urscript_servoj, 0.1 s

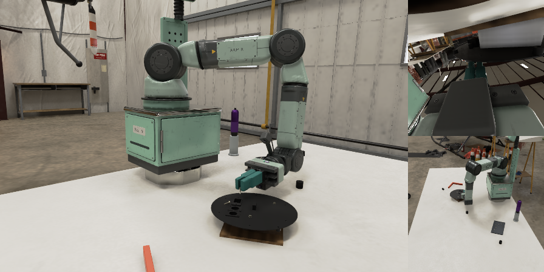R joints -41 77 -8 105 -54 76 -2, 339 -32 836, 8 -99 -11, 100 8 0, 6. Camera 806 -572 1091, -74 65 -19, 66 75 2
servoj([-0.7187, 1.3508, -0.1344, 1.8395, -0.9495, 1.3247, -0.0408])
rq_move(238)

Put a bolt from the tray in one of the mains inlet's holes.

servoj([-0.7200, 1.3557, -0.1339, 1.8450, -0.9495, 1.3191, -0.0321])
rq_move(255)
